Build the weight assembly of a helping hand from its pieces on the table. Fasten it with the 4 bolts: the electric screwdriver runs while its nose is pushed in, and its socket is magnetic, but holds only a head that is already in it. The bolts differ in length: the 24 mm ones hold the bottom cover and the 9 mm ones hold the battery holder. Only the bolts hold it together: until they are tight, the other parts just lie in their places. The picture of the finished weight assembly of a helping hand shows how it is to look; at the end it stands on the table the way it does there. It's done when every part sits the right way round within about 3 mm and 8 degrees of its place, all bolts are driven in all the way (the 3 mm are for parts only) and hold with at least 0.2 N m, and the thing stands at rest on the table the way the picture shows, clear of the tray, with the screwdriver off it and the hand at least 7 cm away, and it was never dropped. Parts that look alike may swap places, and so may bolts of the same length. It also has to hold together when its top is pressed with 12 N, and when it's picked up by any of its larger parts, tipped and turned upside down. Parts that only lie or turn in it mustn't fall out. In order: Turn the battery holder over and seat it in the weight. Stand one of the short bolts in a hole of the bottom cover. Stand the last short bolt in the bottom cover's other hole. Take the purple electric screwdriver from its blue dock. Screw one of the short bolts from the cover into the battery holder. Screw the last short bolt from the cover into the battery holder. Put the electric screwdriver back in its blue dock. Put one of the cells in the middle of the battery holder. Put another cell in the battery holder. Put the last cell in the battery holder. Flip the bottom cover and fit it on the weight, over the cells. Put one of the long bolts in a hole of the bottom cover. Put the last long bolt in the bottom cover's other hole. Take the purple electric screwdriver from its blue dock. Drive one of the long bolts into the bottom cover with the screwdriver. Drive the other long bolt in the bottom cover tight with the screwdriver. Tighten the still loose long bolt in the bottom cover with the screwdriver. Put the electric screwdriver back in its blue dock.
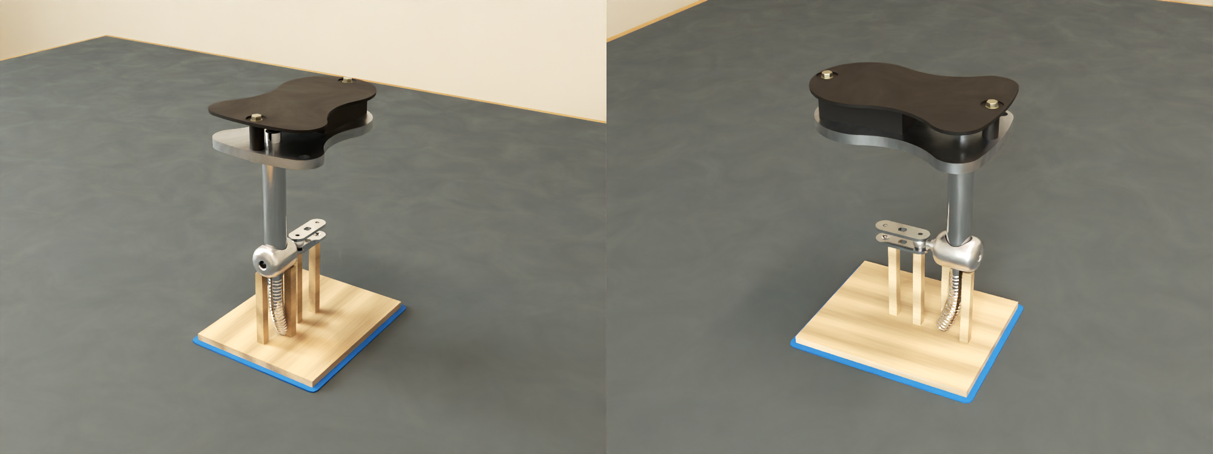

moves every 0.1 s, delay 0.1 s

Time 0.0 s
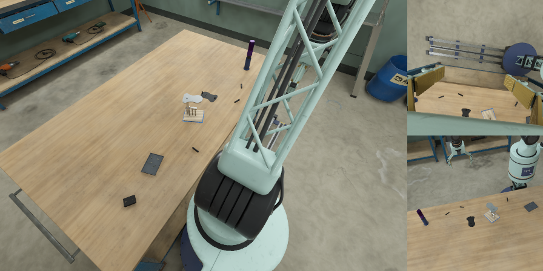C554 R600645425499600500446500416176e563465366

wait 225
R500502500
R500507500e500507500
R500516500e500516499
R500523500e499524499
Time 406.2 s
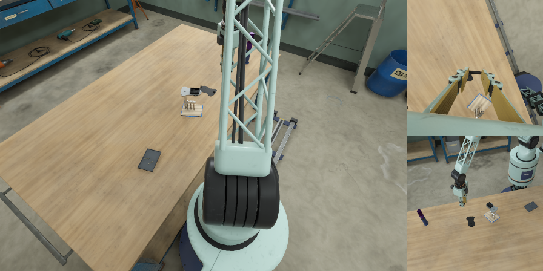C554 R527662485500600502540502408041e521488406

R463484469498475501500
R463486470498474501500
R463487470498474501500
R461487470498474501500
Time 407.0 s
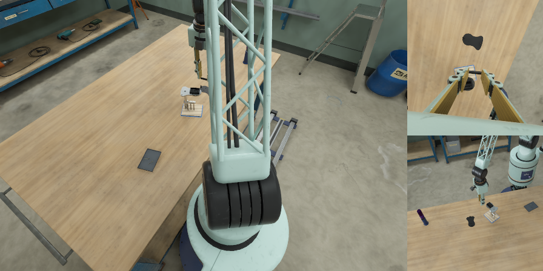C554 R493650457501600501594500465041e502471387

R474504479498481501500
R481507485498485501500
R489506492498492502500
hold
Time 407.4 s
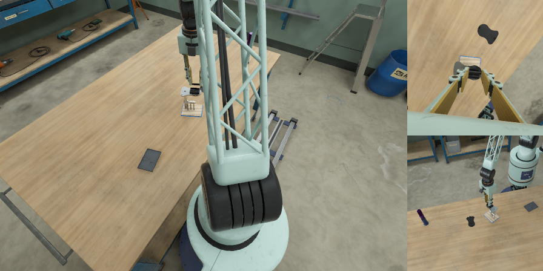C554 R484652448501600500599499490041e495469384

R500499501500500501500
hold
R500500500
hold
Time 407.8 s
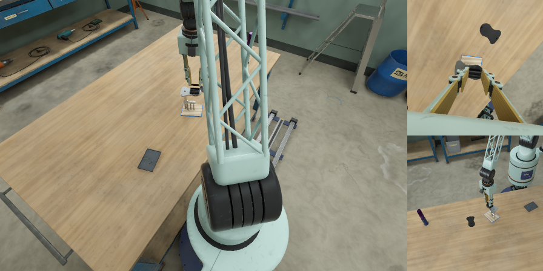C554 R483652448499600499600501490041e495469384

hold
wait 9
R500501500
R500502501
R500503500500500501500
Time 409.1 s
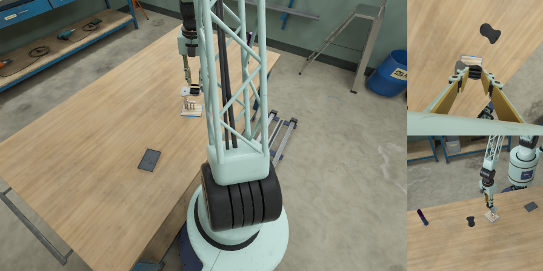C554 R483652448500600499600500490041e495469384

R500504500
R500505500500500502500
R499506500
R500505500500500502500
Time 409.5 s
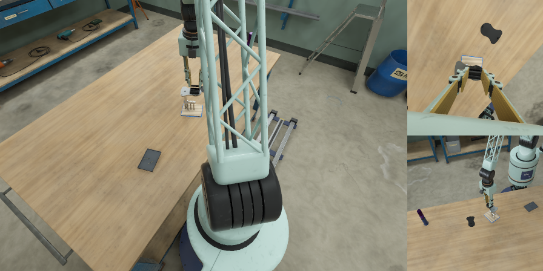C554 R483654448498600499599502490041e496470385

R500505500
R500505499
R499505499500500501500
R500503499
